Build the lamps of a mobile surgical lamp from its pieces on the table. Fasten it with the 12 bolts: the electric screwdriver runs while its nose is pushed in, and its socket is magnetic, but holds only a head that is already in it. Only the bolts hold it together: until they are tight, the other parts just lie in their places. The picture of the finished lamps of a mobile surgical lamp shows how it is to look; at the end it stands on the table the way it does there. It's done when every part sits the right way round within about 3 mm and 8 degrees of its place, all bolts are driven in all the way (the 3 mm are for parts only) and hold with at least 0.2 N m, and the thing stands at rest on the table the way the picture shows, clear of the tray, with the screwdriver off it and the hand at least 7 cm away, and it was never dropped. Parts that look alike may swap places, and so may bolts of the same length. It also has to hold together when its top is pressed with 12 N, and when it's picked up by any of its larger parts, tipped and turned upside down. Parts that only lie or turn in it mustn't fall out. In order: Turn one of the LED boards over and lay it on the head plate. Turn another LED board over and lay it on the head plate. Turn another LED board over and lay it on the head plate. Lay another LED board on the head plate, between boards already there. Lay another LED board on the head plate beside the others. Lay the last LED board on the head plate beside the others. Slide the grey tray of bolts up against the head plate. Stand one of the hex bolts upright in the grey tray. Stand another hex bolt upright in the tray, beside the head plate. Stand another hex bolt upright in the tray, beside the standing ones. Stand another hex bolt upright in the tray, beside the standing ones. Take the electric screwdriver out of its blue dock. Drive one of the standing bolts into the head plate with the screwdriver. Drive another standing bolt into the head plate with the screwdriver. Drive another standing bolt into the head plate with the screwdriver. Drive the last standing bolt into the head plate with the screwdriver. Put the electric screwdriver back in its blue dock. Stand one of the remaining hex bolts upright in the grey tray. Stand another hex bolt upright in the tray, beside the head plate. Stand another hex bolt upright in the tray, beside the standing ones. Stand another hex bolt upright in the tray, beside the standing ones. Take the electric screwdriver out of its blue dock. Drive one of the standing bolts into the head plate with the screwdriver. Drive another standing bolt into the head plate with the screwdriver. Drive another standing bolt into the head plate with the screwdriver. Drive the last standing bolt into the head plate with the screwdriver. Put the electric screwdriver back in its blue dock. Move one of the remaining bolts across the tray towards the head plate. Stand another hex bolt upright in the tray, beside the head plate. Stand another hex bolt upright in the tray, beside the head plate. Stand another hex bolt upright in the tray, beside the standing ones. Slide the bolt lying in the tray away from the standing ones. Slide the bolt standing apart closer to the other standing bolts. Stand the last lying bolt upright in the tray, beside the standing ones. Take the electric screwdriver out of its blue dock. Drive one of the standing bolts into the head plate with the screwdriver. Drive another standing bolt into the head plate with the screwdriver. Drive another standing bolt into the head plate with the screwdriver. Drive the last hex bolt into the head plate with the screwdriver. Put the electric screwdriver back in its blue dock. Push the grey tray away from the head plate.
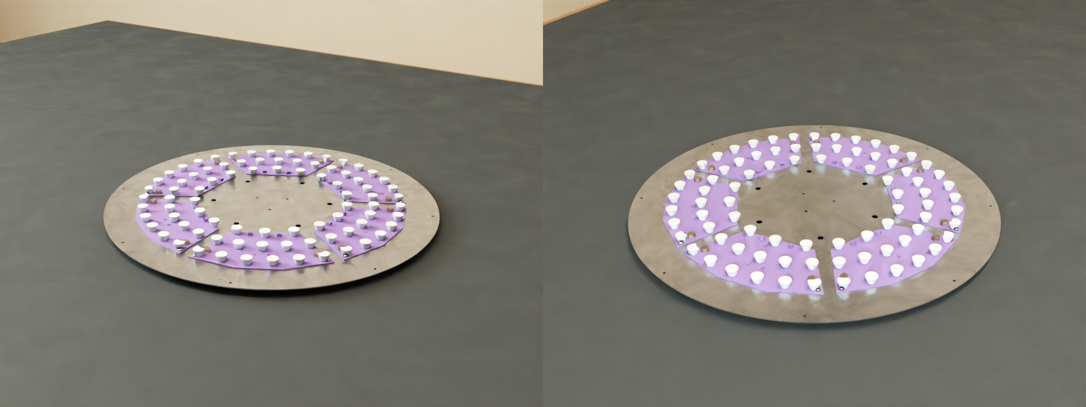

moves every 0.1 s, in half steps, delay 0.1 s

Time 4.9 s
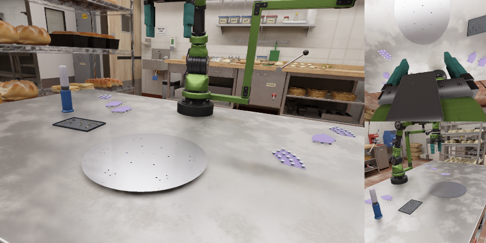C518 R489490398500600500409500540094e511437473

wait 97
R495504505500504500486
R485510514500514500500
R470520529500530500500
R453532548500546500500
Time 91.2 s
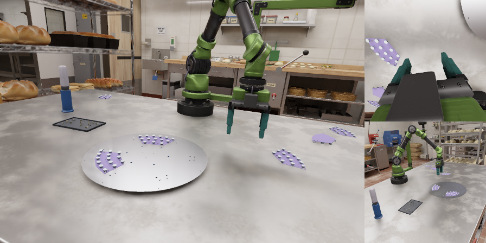C518 R549554398500600499404500528080e535447456

R601498537502522499500e521502509
R601496535500522500500e515504502
R601496531500522500500e515508496
R603498530499522498500e518512491
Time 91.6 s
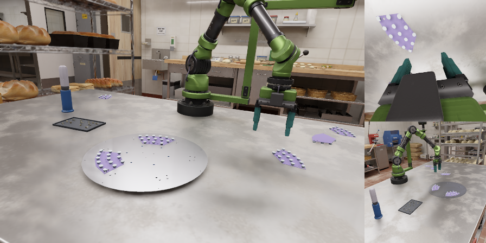C518 R571554406500600500410500544080e541447458

R603496530499522498500e522516488
R604496532500524500500e525520485
R600498533500524500500e526524483
R598500534499522498500e528528480
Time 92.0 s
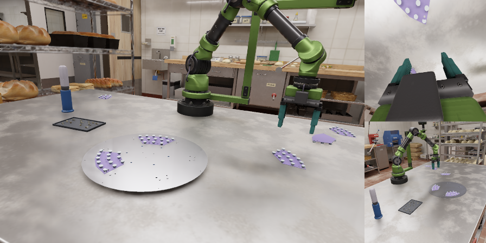C518 R594553413499600500419500558080e546451455

R600500533499522498500e534534479
R598504532500522500500e537540478
R589510530500520500500e537546478
R568520523499514498500e529544478
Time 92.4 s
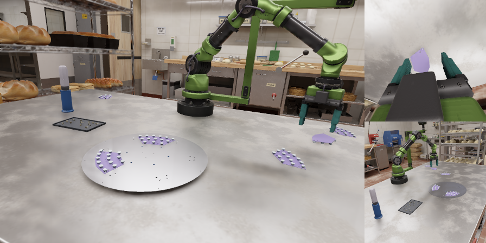C518 R615554420499600500430499571080e553458451

R538530510499508498500e517536477
R513526503
R502512499
hold
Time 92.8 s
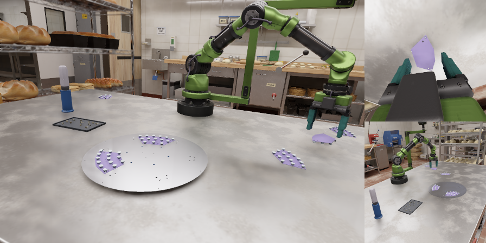C518 R622559422500600500434500575080e558466447

R500500500
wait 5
R502508499e497510490
R506518498
R506524498e501524481
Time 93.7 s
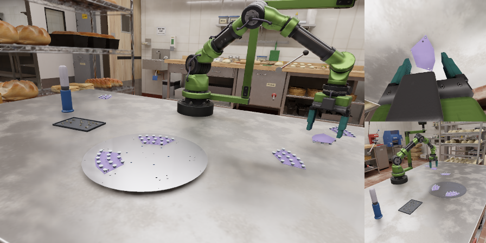C518 R623559422500600500433500574080e557467446

R504526501
R502518499
hold
R500502500
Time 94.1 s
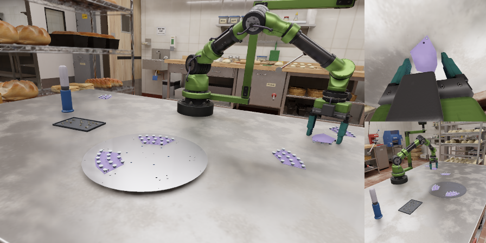C518 R624564422500600500433500575080e558471443

R500502500502500499478
hold
R500498500500500500500
hold
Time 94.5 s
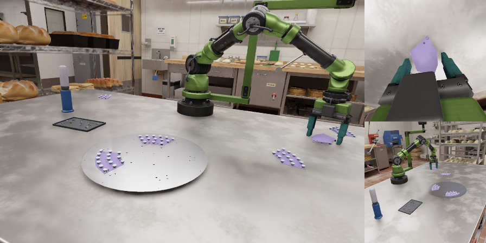C518 R624565422500600501433499575080e558471443

hold
hold
hold
R500502500500500500497
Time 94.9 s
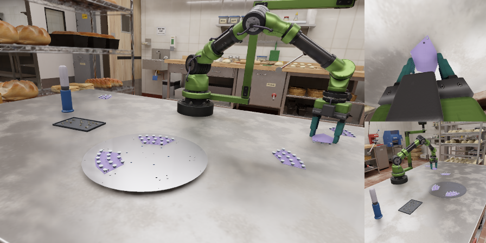C518 R624564422500600501433500574060e558471443

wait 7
R498488501e490500494
R496470499
R471460493
R435464489500498500500
R409476485500496500500
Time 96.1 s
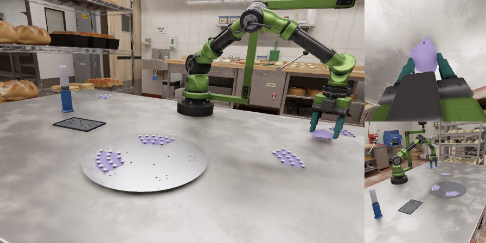C518 R621559421500600501433500574060e554468443

R398490484500496500500e423458498
R394498483501496502500
R394498483501496502500
R396498482500496500500
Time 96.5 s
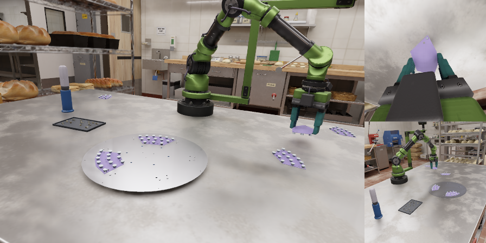C518 R600556418500600500431500572060e538458443

R394498483502496499500
R393498485502496501500
R391498488501496502500e435478522
R393498487
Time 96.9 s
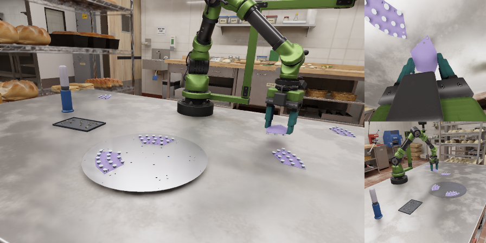C518 R576556414501600501429500570060e524451447

R393498487500496500500
R395498487
R395498487501496502500
R394498485501496502500
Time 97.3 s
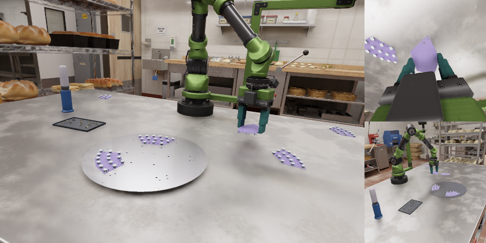C518 R553555412501600500427501569060e511447453

R394500485501496502500e450496522
R394502483500496500500
R394502483500496500500
R391500482501496502500
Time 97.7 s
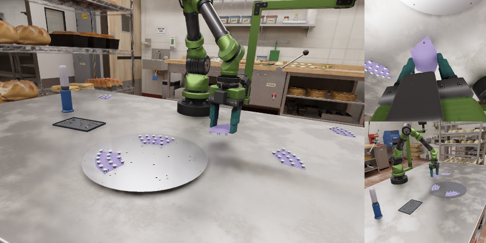C518 R530555408501600501425500566060e500446458

R391498480
R393498481500496500500
R394498483500496500500
R394500485501496502500
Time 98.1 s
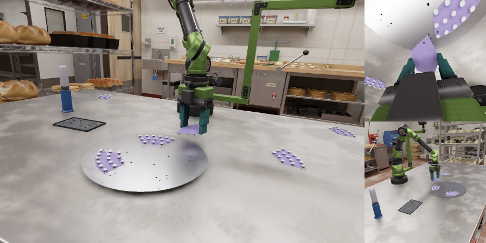C518 R506555404501600501423500564060e491447461

R394502485501496502500e454520506
R393500485
R393500485500496500500
R393500485
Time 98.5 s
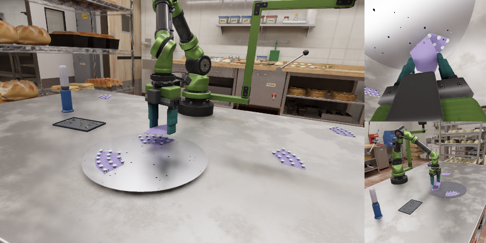C518 R483555401501600501421500562060e481451463

R394498485500496500500
R405502486
R416508487501498502500
R440518491499498502500
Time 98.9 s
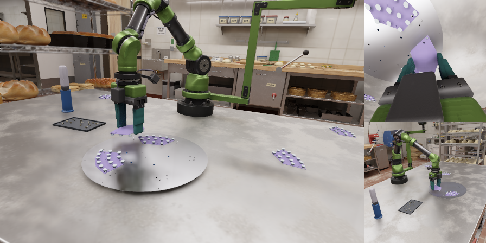C518 R459555397501600501419500559060e471459462

R468528496e476526494
R489526499
hold
hold
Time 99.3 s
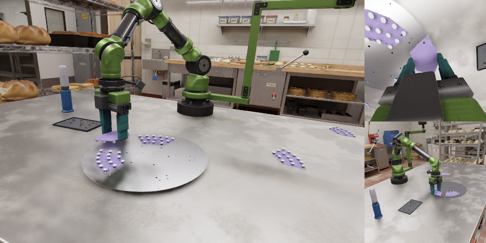C518 R452560396500600500419500559060e468462461

hold
hold
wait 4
R499506498
R499516498502500499512
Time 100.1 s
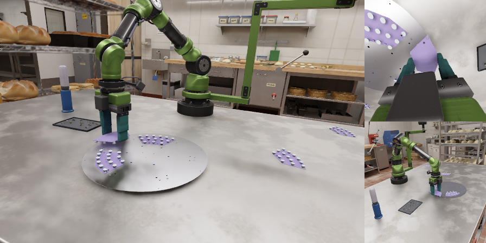C518 R452560396500600500419500559060e468462461

R499516498
hold
hold
hold
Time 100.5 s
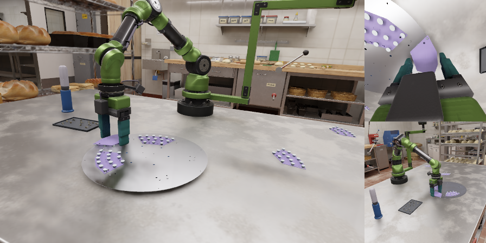C518 R452562396500600501419500559072e468464460

R500498500494500493500
R498496501487500483500
R498492501478500473500
R498486501474500464500
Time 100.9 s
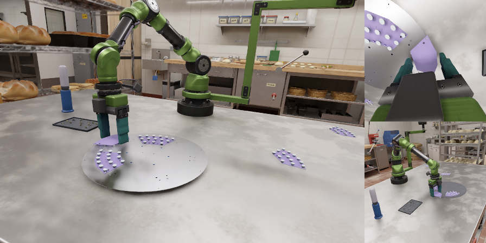C518 R452562396509599495419510558072e465464462

R497486503471500460500
R495486503470500458500
R495484503470500458500
R493484506470500458495e461546548
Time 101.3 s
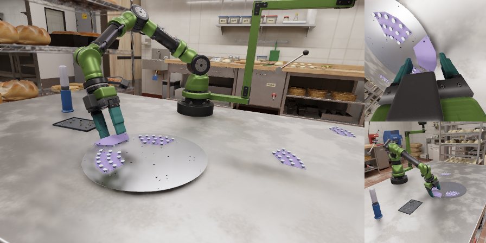C518 R451558397541587471430550551072e451474479

R490488509471500460500e472540534
R488492509472500464489e476542525
R488494509474500464500e478546518
R488496507474500464495e480550510
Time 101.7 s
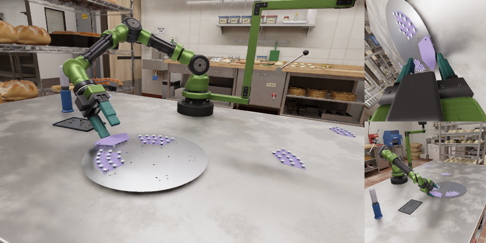C518 R449556398560567456446574539061e447481484

R489500507474500464500e482554503
R489502507474500466500e483556498
R493502504483500476500
R498500501493500489500
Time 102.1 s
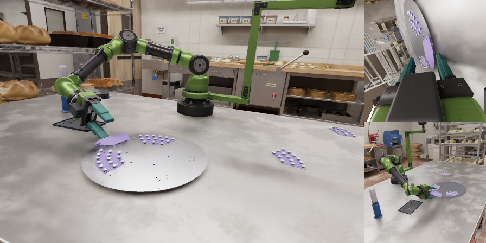C518 R446556400575538446469592522056e442494485

hold
hold
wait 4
R504500499e503490495
R508500498
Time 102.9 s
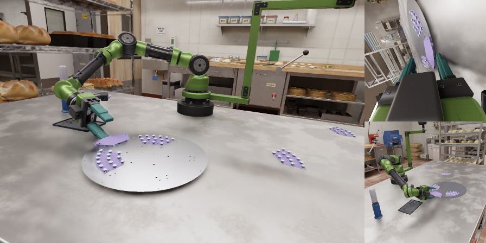C518 R446556400575537445470593522056e443494485

R508500498e504486491
R507500496
R507500494e505488488
R505500495
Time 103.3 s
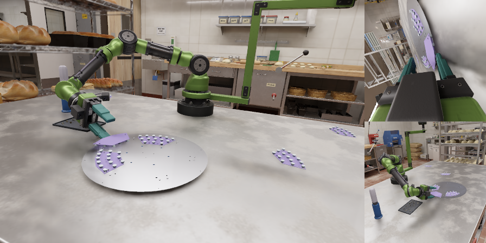C518 R448556399575537445470593522056e443492484

hold
hold
R500500500500502500497
hold
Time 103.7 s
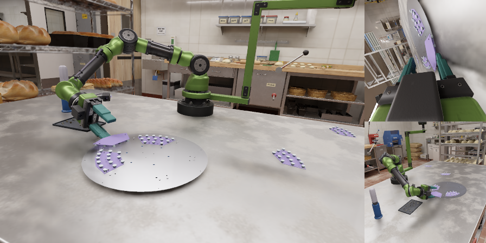C518 R448556399575537445470593522056e444491482

hold
hold
R500500500500500500497
hold
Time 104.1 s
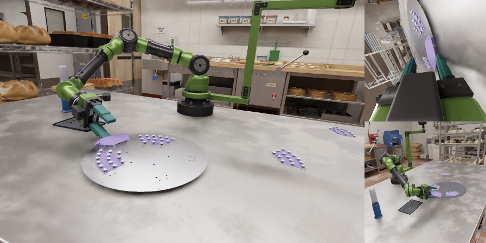C518 R448556399575537445470593522050e444491483

R500500500500500500497
hold
R500500500500500500497
hold
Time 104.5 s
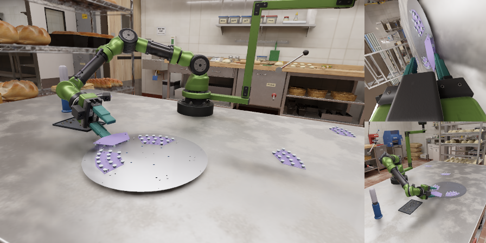C518 R448556399574537445470593522047e444491483

R500500500500500500497
hold
R500500500500500500497
hold
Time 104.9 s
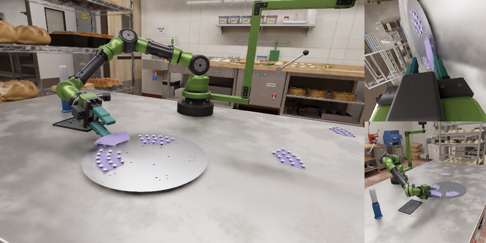C518 R448556399574537445470593522038e444491483

R500500500500500500497
hold
R500500500500500500497
hold
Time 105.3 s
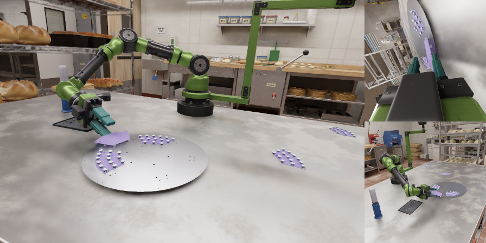C518 R448556399574537445470593522035e444491483

R500500500500500500497
hold
R500500500500500500497
hold
